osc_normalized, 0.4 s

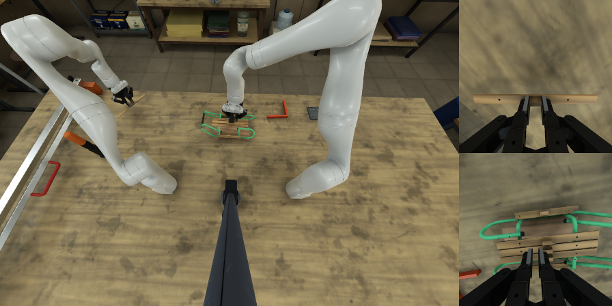R 400 -6 130, 0 0 -100, 15 99 0, 9. L 552 647 64, 0 0 -100, -83 56 0, 17. Camera -101 2 803, 41 1 -91, 3 -100 0

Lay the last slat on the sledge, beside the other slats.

[0.113, -0.502, 0.109, -0.001, 0.005, -0.664, 0.78, -0.049, -0.249, 0.466, 0.004, 0.003, 0.219, 0.68]
